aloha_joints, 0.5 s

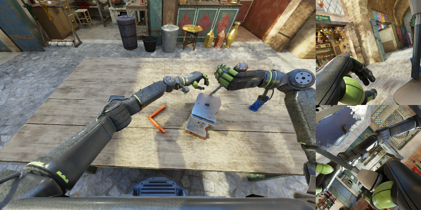R joints 24 54 -1 103 126 -67 -151, 496 -248 293, 83 56 -1, -55 81 -20, 0, tips 15 42 123, 21 49 124, 5 42 122, -12 47 122, -27 48 108. L joints 65 -9 -68 42 133 -23 -60, 589 -262 146, 6 -75 -66, -51 55 -66, 13, tips 15 -33 125, 24 -60 126, 6 -61 125, -10 -41 66, -21 -39 59. Torso joints 357. Base. Head 0 50. Camera 101 -3 561, 64 0 -77, 0 -100 0
[1.131, -0.161, -1.195, 0.726, 2.327, -0.397, -1.042, 0.13, 0.015, -0.033, 0.125, 0.024, -0.060, 0.126, 0.006, -0.061, 0.125, -0.010, -0.041, 0.066, -0.021, -0.039, 0.059, 0.418, 0.947, -0.010, 1.801, 2.192, -1.173, -2.635, 0.00, 0.015, 0.042, 0.123, 0.021, 0.049, 0.124, 0.005, 0.042, 0.122, -0.012, 0.047, 0.122, -0.027, 0.048, 0.108, 0.357, 0.000, 0.000, 0.000, 0.001, 0.872]

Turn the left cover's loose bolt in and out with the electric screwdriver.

[1.131, -0.162, -1.196, 0.725, 2.326, -0.397, -1.043, 0.13, 0.015, -0.033, 0.125, 0.024, -0.061, 0.126, 0.007, -0.060, 0.126, -0.010, -0.041, 0.066, -0.021, -0.040, 0.059, 0.372, 0.958, 0.026, 1.821, 2.198, -1.177, -2.649, 0.00, 0.020, 0.066, 0.112, 0.019, 0.026, 0.111, 0.005, 0.040, 0.121, -0.012, 0.047, 0.122, -0.027, 0.048, 0.109, 0.357, 0.000, 0.000, 0.000, 0.001, 0.872]
